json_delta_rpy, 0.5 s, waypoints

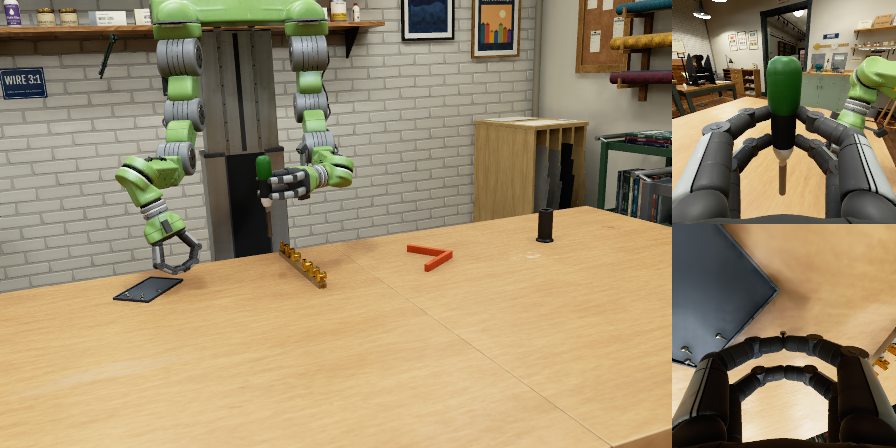R 548 -294 802, 19 32 -93, -19 94 29, 0, tips 18 -6 129, 18 7 130, -18 6 130, -18 -6 130. L 609 -96 994, 47 -88 1, -88 -47 -2, 22, tips 19 18 145, 18 -19 145, -18 -19 145, -18 19 145. Base. Camera 1921 -415 1242, -91 34 -25, 36 93 -5

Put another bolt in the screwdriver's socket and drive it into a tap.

{"right": {"position": {"x": 11.4, "y": 38.8, "z": 5.4}, "rotation": {"roll": 17.8, "pitch": 7.7, "yaw": -25.6}, "thumb": {"thumb_x": 0.0, "thumb_y": 3.8, "thumb_z": -2.1}, "index": {"index_x": 0.0, "index_y": -6.8, "index_z": -4.0}, "middle": {"middle_x": 0.0, "middle_y": -8.5, "middle_z": -4.7}, "ring": {"ring_x": 0.0, "ring_y": 8.7, "ring_z": -5.3}}, "left": {"position": {"x": -0.2, "y": 0.1, "z": 0.6}, "grip": 0.06, "thumb": {"thumb_x": 0.2, "thumb_y": -31.1, "thumb_z": -17.3}, "index": {"index_x": -1.0, "index_y": 43.0, "index_z": -27.0}, "middle": {"middle_x": -1.0, "middle_y": 42.6, "middle_z": -26.8}, "ring": {"ring_x": -1.0, "ring_y": -44.0, "ring_z": -30.0}}, "base": {"forward": -0.1, "left": -0.1, "turn_left": 0.0}}
